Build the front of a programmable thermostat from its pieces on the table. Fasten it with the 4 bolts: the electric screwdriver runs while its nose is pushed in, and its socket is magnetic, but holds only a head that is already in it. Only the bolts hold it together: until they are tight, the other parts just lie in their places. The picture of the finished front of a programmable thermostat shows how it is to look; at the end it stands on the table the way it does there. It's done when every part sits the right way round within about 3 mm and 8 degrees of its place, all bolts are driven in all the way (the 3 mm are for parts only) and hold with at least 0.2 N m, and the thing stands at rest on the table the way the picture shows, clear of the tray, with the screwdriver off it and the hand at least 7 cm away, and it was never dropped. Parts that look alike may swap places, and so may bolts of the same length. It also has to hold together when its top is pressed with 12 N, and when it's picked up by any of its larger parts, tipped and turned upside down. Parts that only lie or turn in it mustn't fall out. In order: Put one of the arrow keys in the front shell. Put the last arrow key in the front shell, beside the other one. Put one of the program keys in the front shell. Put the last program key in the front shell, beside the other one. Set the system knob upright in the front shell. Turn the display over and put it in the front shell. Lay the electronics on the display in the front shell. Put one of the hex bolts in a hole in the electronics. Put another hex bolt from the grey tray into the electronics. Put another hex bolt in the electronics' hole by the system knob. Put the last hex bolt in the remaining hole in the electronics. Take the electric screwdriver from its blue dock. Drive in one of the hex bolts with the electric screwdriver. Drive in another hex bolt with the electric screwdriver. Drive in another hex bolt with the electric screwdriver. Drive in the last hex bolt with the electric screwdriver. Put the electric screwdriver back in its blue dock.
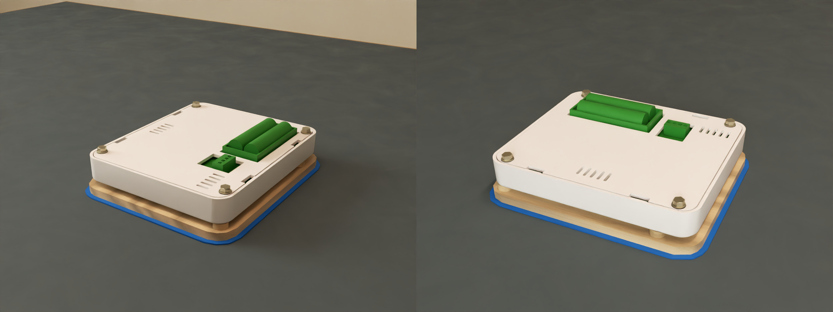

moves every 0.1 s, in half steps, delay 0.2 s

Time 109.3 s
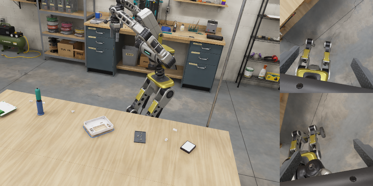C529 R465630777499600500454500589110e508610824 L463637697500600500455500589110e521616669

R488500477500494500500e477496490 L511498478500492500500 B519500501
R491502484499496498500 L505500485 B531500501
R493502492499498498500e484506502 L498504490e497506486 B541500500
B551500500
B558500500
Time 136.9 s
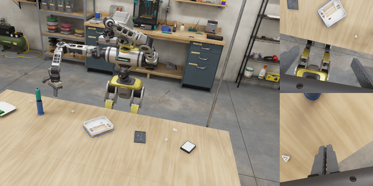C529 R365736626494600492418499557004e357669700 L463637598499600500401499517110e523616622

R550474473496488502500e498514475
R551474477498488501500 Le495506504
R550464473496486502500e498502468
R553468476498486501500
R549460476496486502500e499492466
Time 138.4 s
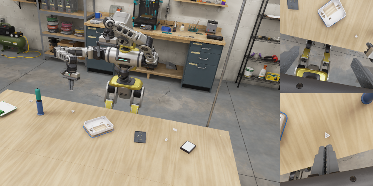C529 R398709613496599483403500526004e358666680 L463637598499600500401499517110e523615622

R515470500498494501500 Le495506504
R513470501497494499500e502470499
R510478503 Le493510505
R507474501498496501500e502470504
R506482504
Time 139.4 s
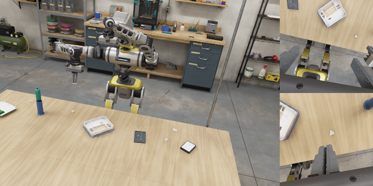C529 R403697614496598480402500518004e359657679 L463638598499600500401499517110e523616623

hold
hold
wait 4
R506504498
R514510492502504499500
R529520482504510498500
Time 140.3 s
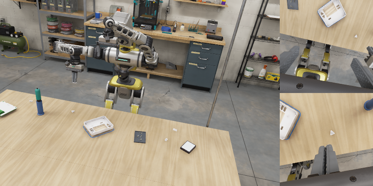C529 R403696614497598479402500518004e359657678 L463637598499600500401499517110e523616623

R544532471503514497500
R560542463505518496500e523488430
R570550459505524496500
R576554454505526496500
R579556451504526494500
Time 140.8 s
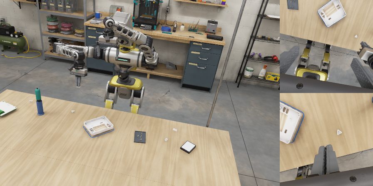C529 R416705606496599484405501532004e365655663 L463637598499600500401499517110e522616623

R580554448504526494500
R581552450505524496500
R581552450505524496500e570514422
R582552452505526496500 Le501500497
R580554452505526496500
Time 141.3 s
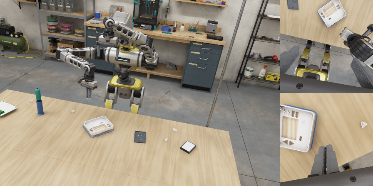C529 R438720593497599490415502553004e381658639 L463637598499600500401499517110e522616623

R580554452505526496500
R577556451506526498500
R579554451506526498500
R574554453505524496500
R563554459503522497500
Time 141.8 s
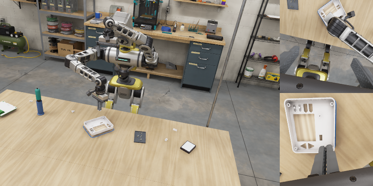C529 R457733581497600496429501570004e403666624 L463637598499600500401499517110e523616622

R547548468502516499500
R531542476502512499500
R516532485
R504522494
R499512498
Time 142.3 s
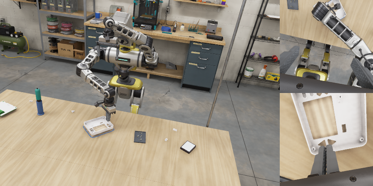C529 R470746573498600500441499581004e419675620 L464637598499600500401499517110e523616622

hold
hold
R500500500
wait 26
R504504498
R506510500
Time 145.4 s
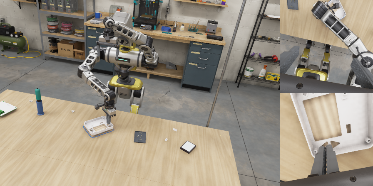C529 R470748572498600500441499581004e420676620 L463637598499600500401499517110e523616622

R506518500
R504524498
R503522497
R502518499
R500514500
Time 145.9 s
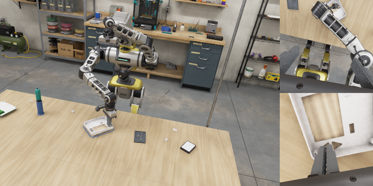C529 R472753572498600500441499581004e422679620 L463637598499600500401499517110e523616622

R500510500
R500506500e506496498
R500506500
hold
hold
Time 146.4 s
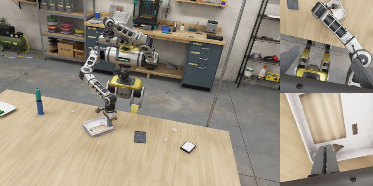C529 R472755572498600500441499581004e423680620 L463637598499600500401499517110e523616622

hold
hold
R500502500500500500515
R500502500500500500507
hold
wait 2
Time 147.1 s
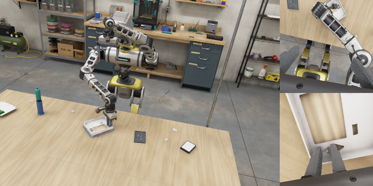C529 R472755572498600500441499581011e423680620 L463637598499600500401499517110e523616622

R500498500
R500492500
R501484497
R499478498
R500476500
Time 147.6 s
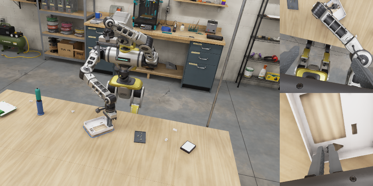C529 R472754572499600500441499581011e422679620 L463637598499600500401499517110e523616622

R500478500
R500480500
R500486500
R500492500
hold
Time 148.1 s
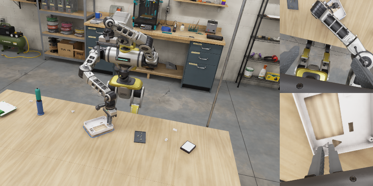C529 R472748572499600500441499581011e421676620 L463637598499600500401499517110e523616622

hold
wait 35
R500496500
R499488503
R490480506500502500500
R474476515500508500500
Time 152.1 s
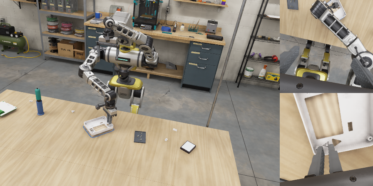C529 R472746572498600500441499581011e421675620 L463637598499600500401499517110e523616622

R454478525500512500500
R433484536500516500500e423478518
R418490542500520500504
R409498548502524499500
R406504549502524499500
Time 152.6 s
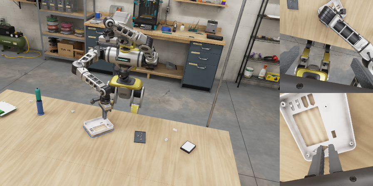C529 R456742580499600499453500588015e404671624 L463637598499600500401499517110e523616622

R404508552502524499497
R404508552502526499500e416492560
R404506552500526500500
R406506551500524500500
R407510553502524499500
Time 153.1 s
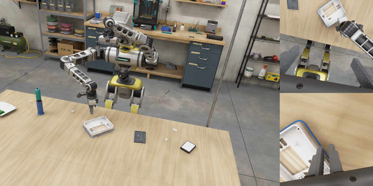C529 R430743594499600499475500597012e380669639 L463637598499600500401499517110e523615622

R407512553502524499500
R405510554500524500500e445494583
R409512552500524500500
R418514544500522500500
R436520534503516501500
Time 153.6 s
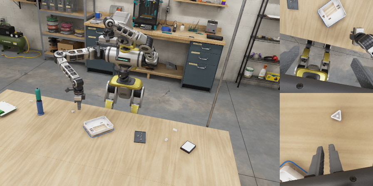C529 R406746608500600500497500600012e365669660 L463637598499600500401499517110e523616622

R458522524503510501500
R475520512500506500500
R489516505500504500500
R498512501
hold
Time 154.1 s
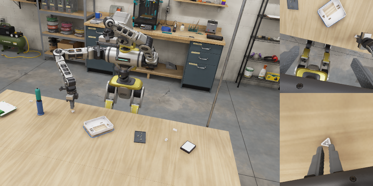C529 R397751612500600500504500600012e361670669 L463637598499600500401499517110e523616622

hold
R500500500
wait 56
R500504500
R500510500500498500500
R500516500
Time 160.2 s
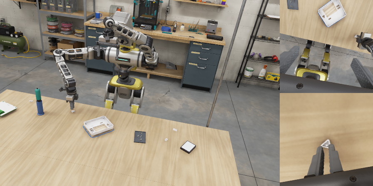C529 R397752612500600500504500600012e361671669 L463637598499600500401499517110e523616622

R500520500500496500500
R500522500500496500500
R500522500500496500500
R498516501
R498508501
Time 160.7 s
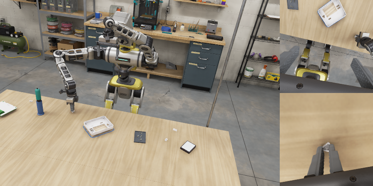C529 R397758612500600501501499600012e362673667 L463637598499600500401499517110e523616622

hold
R500502500500500500488
hold
hold
hold
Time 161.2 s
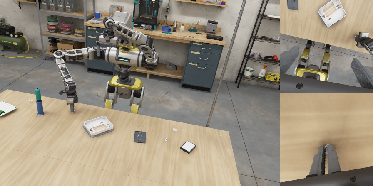C529 R397758612500600500501500600004e362673667 L463637598499600500401499517110e523616622

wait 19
R500496500
R500490500
R503478497500496500500
R507470495500490500500
R516466491500480500500e503484490
R525470488500466500500
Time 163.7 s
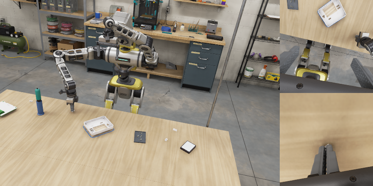C529 R398754612500600501497499600004e362672668 L463637598499600500401499517110e523616622

R534478484500450500500
R542486481500436500500
R545492478500430500500
R546496475500428500500e522494454
R548498474500426500500
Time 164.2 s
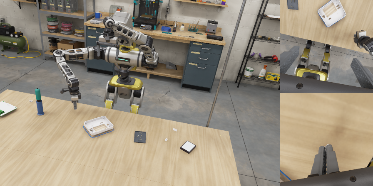C529 R406749608500600500457500590004e365670660 L463637598499600500401499517110e523616622

R549498476499426498500
R549498478499426498500
R549496476500426500500
R550494475500426500500e532494457
R550494475500426500500 Le497502503
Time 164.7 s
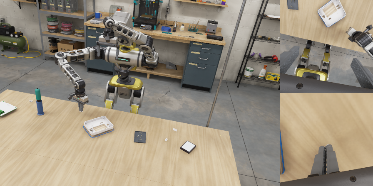C529 R420748601500600500407500537004e371670649 L463637598499600500401499517110e523616622

R549496478499426498500e532496461
R549496478499428498500
R549492476498428501500
R549496476498426501500
R549498476500426500500
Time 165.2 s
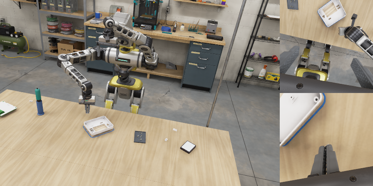C529 R432747595501600500403501478004e381669639 L463637598499600500401499517110e522616623

R549496476499426498500e539498469
R549496478497426499500
R547496479498426501500
R547498477500426500500
R549494476500426500500
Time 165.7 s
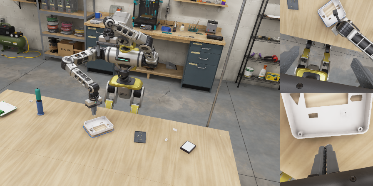C529 R446746589500600500444500417004e391670630 L463638598499600500401499517110e523615622

R551494477498426501500e546498475
R551494477497426499500
R549494476499426498500
R549494476500426500500
R547498477498430501500
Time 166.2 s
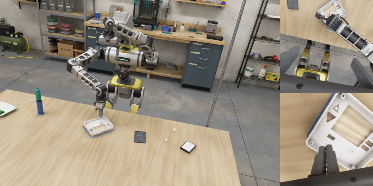C529 R458744583501600500502500400004e403670624 L464637598499600500401499517110e523615622

R541504479497438499500e546502486
R532512483497452499500 Le498504501
R521518489498466501500
R511520495500480500500e517512495
R505512496
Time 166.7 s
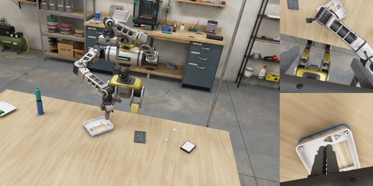C529 R469746578501600500554499416004e414674621 L463638598499600500401499517110e523616622

R503512501
hold
hold
hold
hold
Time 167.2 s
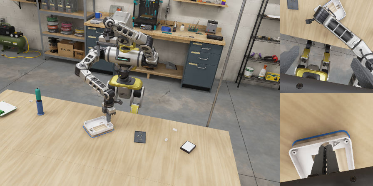C529 R470749577501600500559499419004e415674621 L463637598499600500401499517110e523615622

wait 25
R500504500
R500508500
R499514498
R499518498
R497520499
R498518501
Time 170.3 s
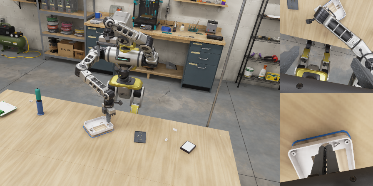C529 R470751577501600500559499419004e415676621 L463637598499600500401499517110e523615622

R499516503
R499512503
R500508500
R499506498
hold
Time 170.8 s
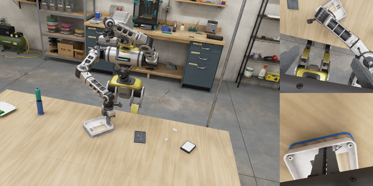C529 R469755577501600500559499419004e416678621 L463637598499600500401499517110e523615622

hold
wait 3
R499502498500500500514
R499502498500500500507
hold
hold
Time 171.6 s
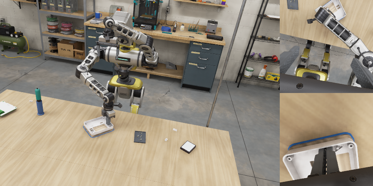C529 R469755577501600500559499419011e416678621 L463637598499600500401499517110e523615622

R501500502
R503496501
R502488499
R500480500
R498478501
